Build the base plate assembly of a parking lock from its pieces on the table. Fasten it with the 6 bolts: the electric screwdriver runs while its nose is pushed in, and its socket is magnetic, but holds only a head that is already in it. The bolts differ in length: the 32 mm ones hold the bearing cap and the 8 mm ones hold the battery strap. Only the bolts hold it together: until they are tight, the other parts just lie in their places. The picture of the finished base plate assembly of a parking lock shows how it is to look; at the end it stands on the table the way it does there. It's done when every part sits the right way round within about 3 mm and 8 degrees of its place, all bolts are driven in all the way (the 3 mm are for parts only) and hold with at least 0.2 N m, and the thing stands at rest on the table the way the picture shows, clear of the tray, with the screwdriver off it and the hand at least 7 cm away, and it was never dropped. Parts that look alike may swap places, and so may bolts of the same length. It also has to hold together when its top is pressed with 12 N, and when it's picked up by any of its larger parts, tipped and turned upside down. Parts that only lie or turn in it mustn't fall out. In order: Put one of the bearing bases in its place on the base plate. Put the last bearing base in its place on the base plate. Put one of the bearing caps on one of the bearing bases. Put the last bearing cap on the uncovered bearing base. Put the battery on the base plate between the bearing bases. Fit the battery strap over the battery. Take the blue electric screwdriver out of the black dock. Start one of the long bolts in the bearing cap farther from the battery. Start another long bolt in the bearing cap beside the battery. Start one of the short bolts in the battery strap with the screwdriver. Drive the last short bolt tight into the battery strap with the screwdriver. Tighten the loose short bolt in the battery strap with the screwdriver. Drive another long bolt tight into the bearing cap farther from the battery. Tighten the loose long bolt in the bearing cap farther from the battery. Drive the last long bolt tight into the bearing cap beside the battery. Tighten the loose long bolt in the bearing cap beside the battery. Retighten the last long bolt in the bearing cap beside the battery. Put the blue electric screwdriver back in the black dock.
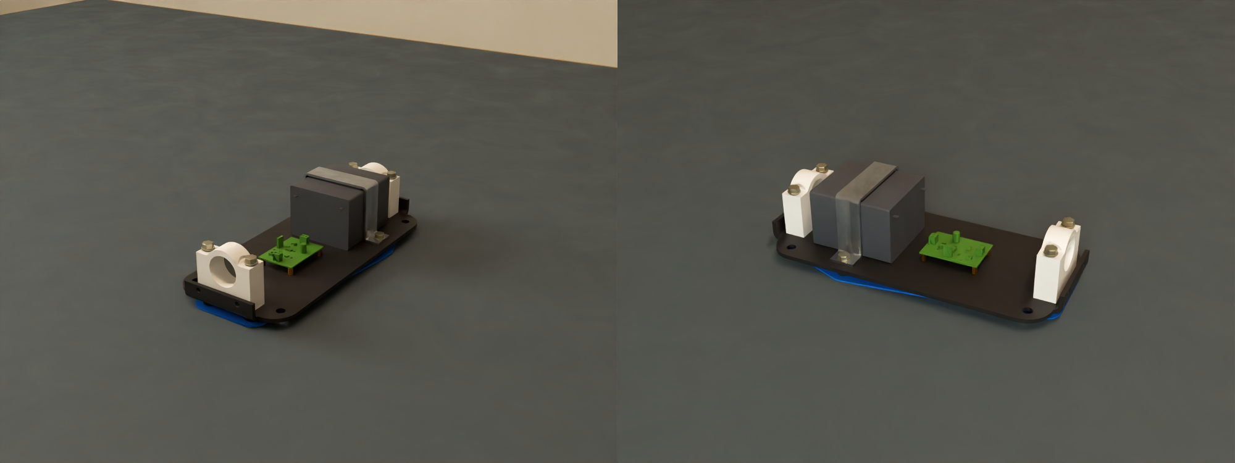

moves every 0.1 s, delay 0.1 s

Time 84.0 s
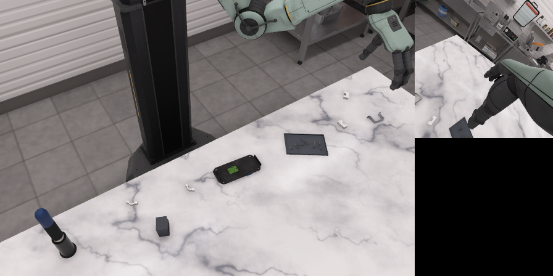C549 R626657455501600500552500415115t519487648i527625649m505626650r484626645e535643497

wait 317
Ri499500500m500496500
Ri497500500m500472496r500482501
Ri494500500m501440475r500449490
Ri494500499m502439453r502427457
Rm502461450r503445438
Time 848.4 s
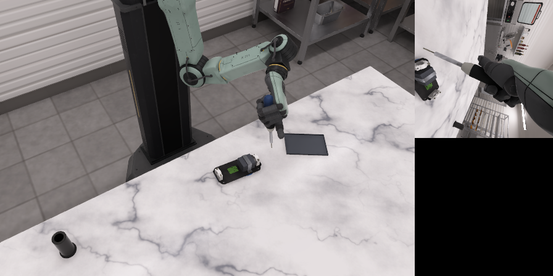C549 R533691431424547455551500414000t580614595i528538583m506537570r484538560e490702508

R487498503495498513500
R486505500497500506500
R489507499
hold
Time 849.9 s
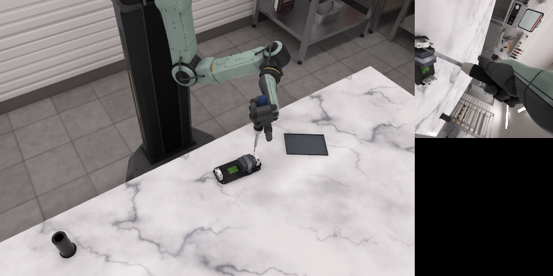C549 R527691431419532451552503415000t580614595i528538583m506537570r484538560e483703511

hold
hold
hold
hold
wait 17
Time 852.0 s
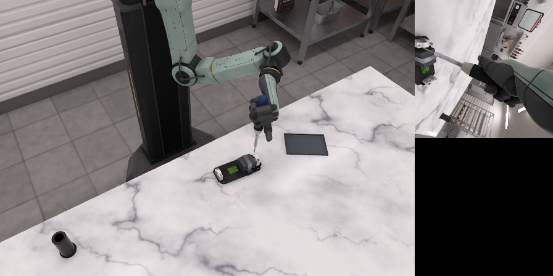C549 R527691431419532451552503415000t580614595i528538583m506537570r484538560e483703511

hold
hold
hold
hold
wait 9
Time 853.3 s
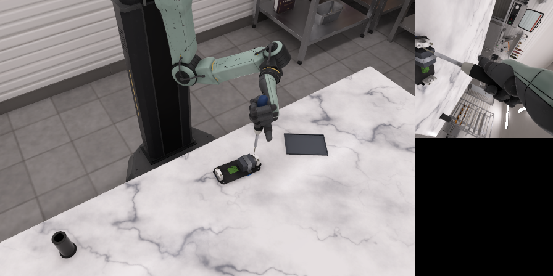C549 R527691431419532451552503415000t580614595i528538583m506537570r484538560e483703511

R500502500
R500504500
R500505500
R501504500
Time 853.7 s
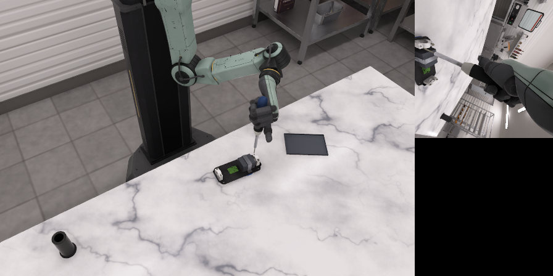C549 R527692431419532451552503415000t580614595i528538583m506537570r484538560e483703511

R501502500
R500500500
hold
hold
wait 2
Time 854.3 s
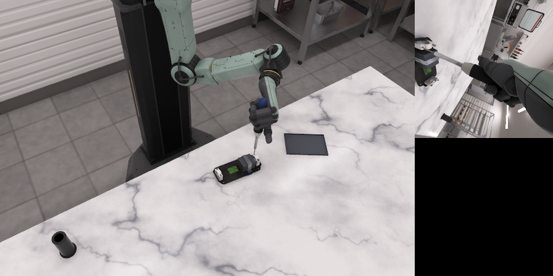C549 R527693431419532451552503415000t580614595i528538583m506537570r484538560e482703511

hold
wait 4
R500500500
R500501500
hold
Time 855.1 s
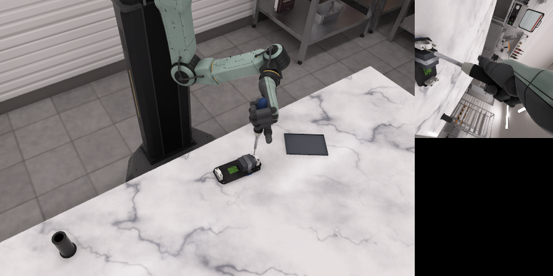C549 R527694431419532451552503415000t580614595i528538583m506537570r484538560e482703511

R500501500
hold
R500501500
R500501501
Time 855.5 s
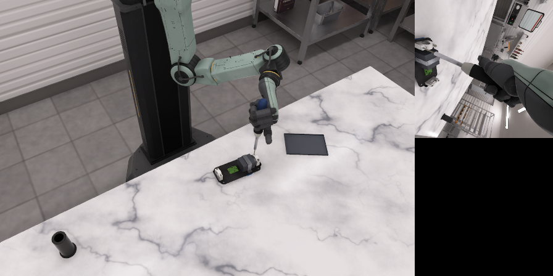C549 R527694431419532451552503415000t580614595i528538583m506537570r484538560e482703511

R500501501
hold
R500500500
hold
hold
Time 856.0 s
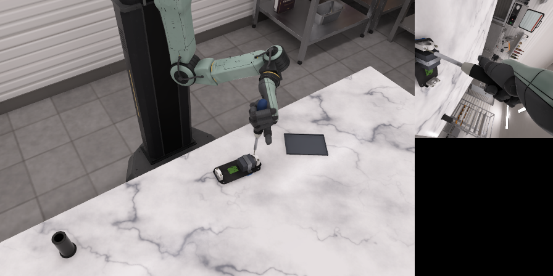C549 R527695431419532451552503415000t580614595i528538583m506537570r484538560e482703511

hold
hold
hold
hold
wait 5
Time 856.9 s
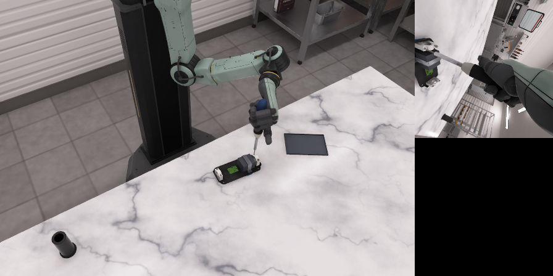C549 R527695431419532451552503415000t580614595i528538583m506537570r484538560e482703511

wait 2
R500500500
R500501500
R500503500
R500504500
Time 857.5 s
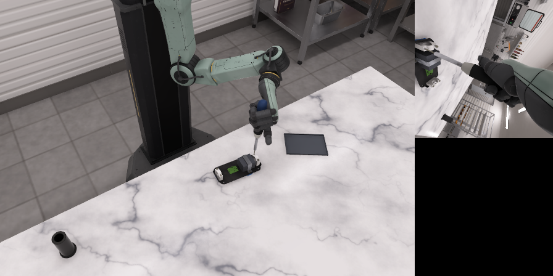C549 R527695431419532451552503415000t580614595i528538583m506537570r484538560e482703511

R499504500
R499505500
R500505500
R500505501
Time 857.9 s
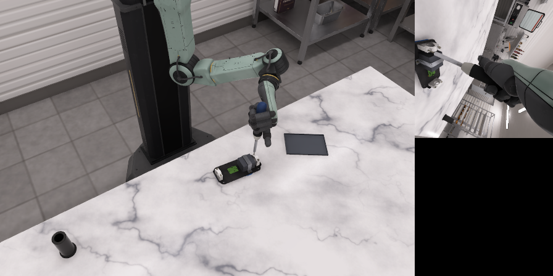C549 R527698431419532451552503415000t580614595i528538583m506537570r484538560e481703512

R500504501
R500504500
R500503500
R500502500
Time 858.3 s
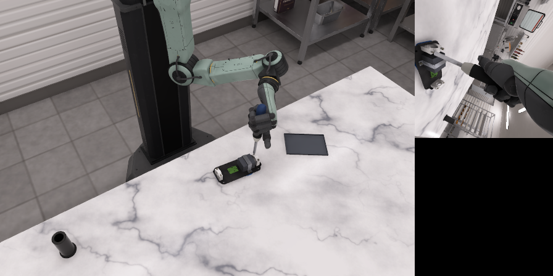C549 R527700431419532451552503415000t580614595i528538583m506537570r484538560e480703512

R499502500
R499503499
R499504499
R499504499
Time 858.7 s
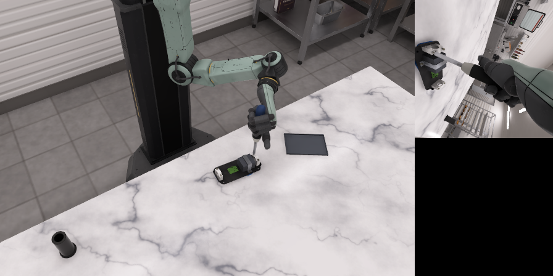C549 R526701431419533451552502415000t580614595i528538583m506537570r484538560e480703512

hold
R499503500
hold
hold
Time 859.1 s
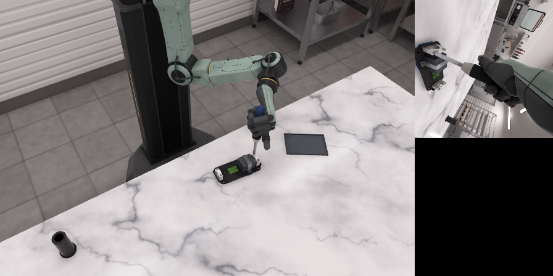C549 R526701431419534451552502415000t580614595i528538583m506537570r484538560e479703512

hold
R500503500
hold
hold
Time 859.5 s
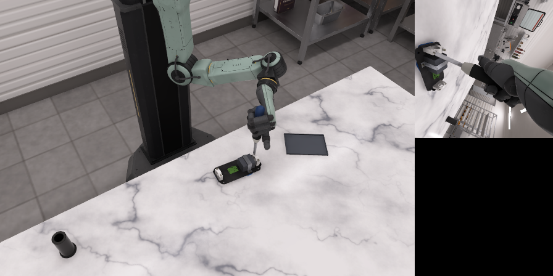C549 R526702431420535452552502415000t580614595i528538583m506537569r484538560e479703512

R499503499
hold
hold
R500502499
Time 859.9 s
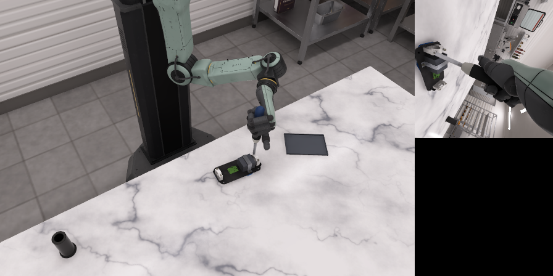C549 R526702430420534452552502415000t580614595i528538583m506537569r484538560e479703512

hold
hold
R501502500
hold
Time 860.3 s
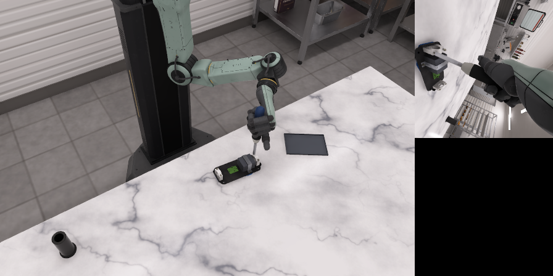C549 R526702430420534452552503415000t580614595i528538583m506537569r484538560e479703512

R500503500
hold
hold
hold
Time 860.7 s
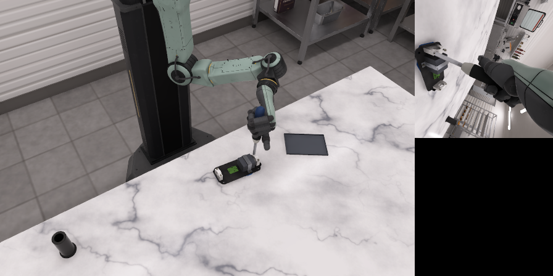C549 R526702430420534451552503415000t580614595i528538583m506537569r484538560e479703512

hold
hold
hold
hold
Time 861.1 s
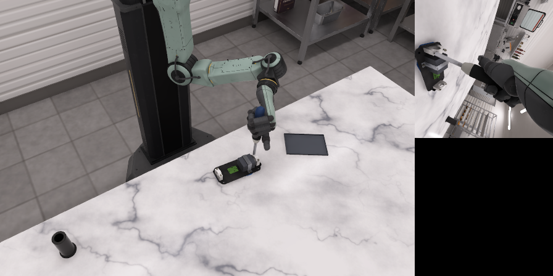C549 R526702430420534451552503415000t580614595i528538583m506537569r484538560e479703512

hold
R499502499
hold
hold
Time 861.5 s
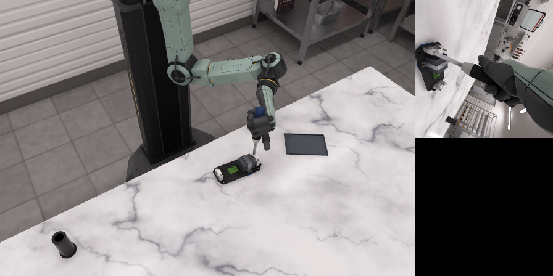C549 R526702430420534451552503415000t580614595i528538583m506537569r484538560e479703512

R499503499
hold
hold
hold
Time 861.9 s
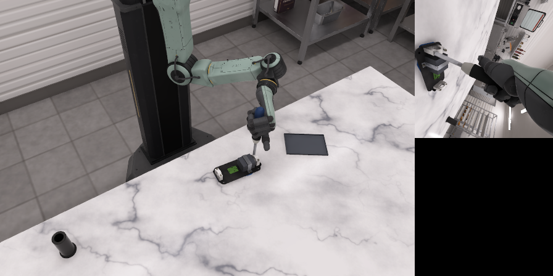C549 R526702430420535451553503415000t580614595i528538583m506537569r484538560e479703512

R499503500
hold
hold
hold
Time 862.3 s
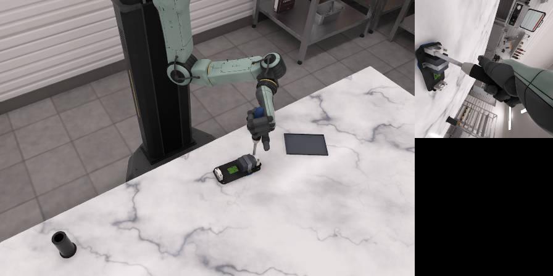C549 R526703430420535451552502415000t580614595i528538583m506537569r484538560e479703512

R499503499
hold
hold
R499503500
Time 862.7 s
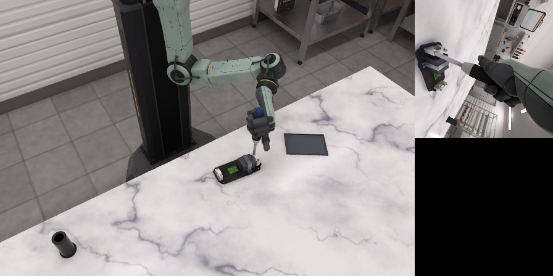C549 R526703430420535451552502415000t580614595i528538583m506537569r484538560e479703512

hold
hold
R499503499
hold
